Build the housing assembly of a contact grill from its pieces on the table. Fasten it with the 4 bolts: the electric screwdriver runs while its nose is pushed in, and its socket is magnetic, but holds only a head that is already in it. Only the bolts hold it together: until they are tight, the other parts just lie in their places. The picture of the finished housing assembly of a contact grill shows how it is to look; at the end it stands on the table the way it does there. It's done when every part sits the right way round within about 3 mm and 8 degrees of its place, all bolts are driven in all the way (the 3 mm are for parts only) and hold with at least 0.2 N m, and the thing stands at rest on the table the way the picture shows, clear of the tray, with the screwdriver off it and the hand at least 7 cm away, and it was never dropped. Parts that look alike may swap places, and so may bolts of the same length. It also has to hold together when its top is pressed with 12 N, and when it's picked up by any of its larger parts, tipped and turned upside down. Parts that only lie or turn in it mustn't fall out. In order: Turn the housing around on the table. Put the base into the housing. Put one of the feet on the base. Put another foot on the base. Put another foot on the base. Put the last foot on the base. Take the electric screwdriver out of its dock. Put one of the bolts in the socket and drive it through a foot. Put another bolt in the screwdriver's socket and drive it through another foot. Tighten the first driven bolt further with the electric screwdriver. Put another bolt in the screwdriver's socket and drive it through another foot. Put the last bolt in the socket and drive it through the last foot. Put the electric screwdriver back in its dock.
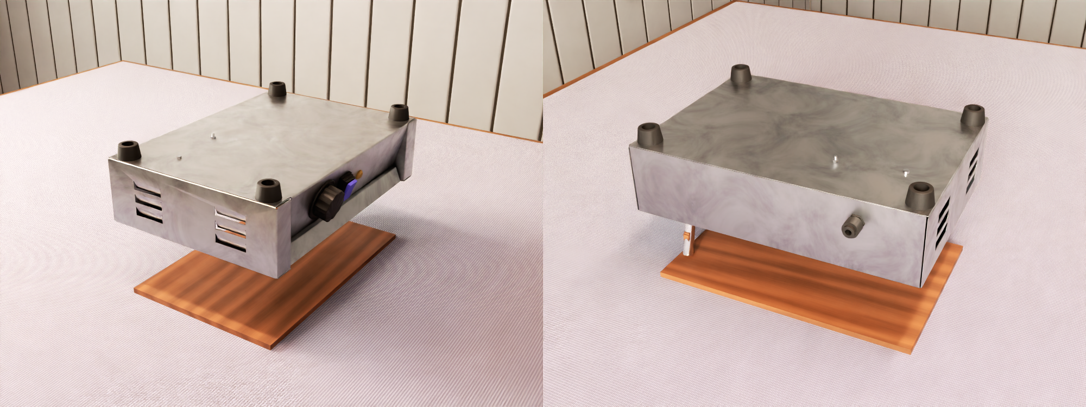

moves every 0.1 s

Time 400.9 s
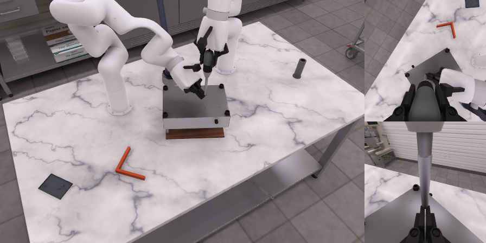C549 R520708469567549444436500423002e396626510 L523662465487596474412501548036e556622584

L498500500
L499499500
L500499500
L501499500
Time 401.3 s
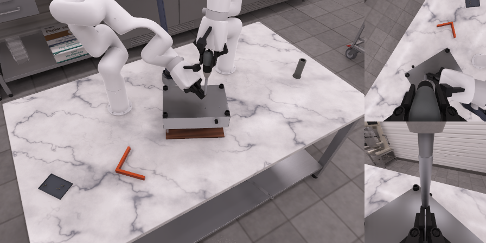C549 R520708469567549444436500423002e396626510 L523662465487596474412501548036e556622584

hold
hold
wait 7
L500500501500502500500
L500500501500506500500
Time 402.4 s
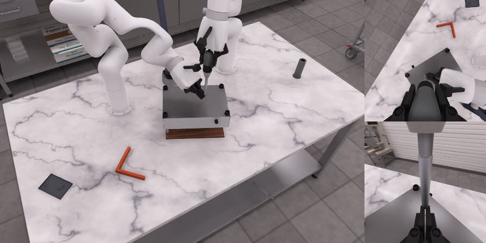C549 R520708469567549444436500423002e396626510 L523663465486596474413501549036e556622584

L500499501500510500500
L500499501501510500500
L499499500501510500500
L499499500501510500500
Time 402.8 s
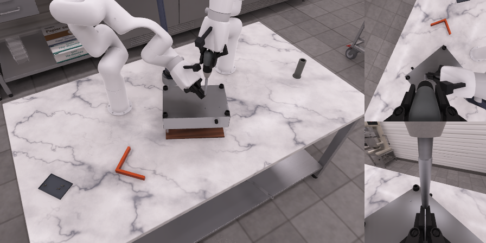C549 R520707469567549444436500423002e396626510 L523663466483596476421501561036e557622583

L500500501500510500500
L500500501500511500500
L500500500501511500500
L500500500501510500500
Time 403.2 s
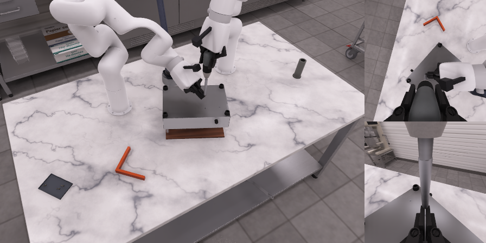C549 R520708469567549444436500423002e396626510 L523663466479596480432501573036e557622582

L501500501500507500500
L500500501500503500500
L500500500501501500500
hold
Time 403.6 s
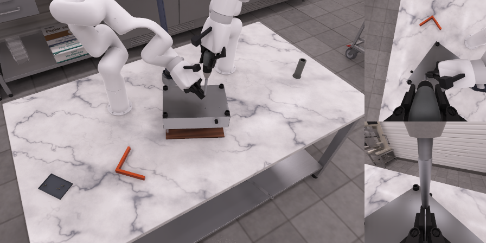C549 R520708469567549444436500423002e396626510 L523663466478596481436501577036e558622581

hold
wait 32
R500500500
R500501499500500500514
R500501499500500500507
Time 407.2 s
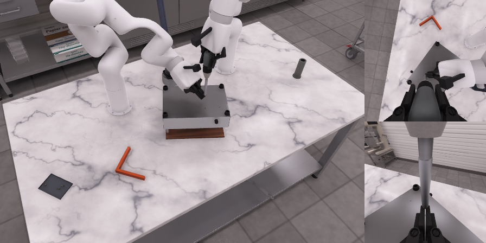C549 R520708469567549444436500423004e396626509 L523663466478596481437501577036e558622581

R500501500
L499498500
hold
hold
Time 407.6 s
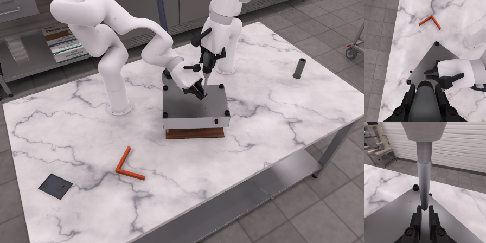C549 R520708469567549444436500423013e396626509 L523663466478596482437500577036e558622581

hold
R499502501
R497504501
R497504502
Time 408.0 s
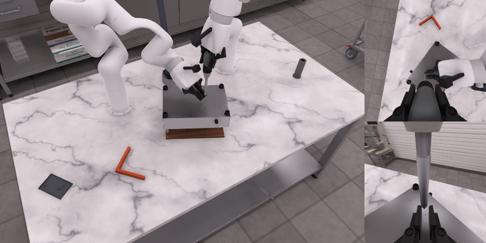C549 R520709469567549444436500423013e396626509 L523663466478596482437500577036e558622581

hold
hold
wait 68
R497498499500499501500 L502499499
R494495498501499502500 L506499498
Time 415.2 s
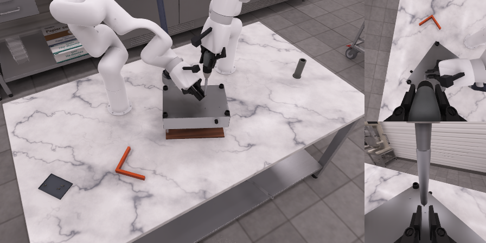C549 R519709469567549444436499423013e395626510 L523663466478596482437500577036e558622581

R490492496502499503500 L513500495
R488492494503498503500 L520501493
R487491492503498503500 L526505491
R486491492503498504500 L531508489
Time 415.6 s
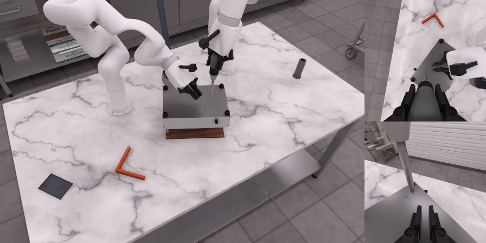C549 R515706467566553447438499422013e389629513 L529664464478596482437500577036e559622579

R488492493503498503500 L532512489
R490495493502499502500 L530514490
R491495493502499502500 L524515491
R491495493502499502500 L519514493
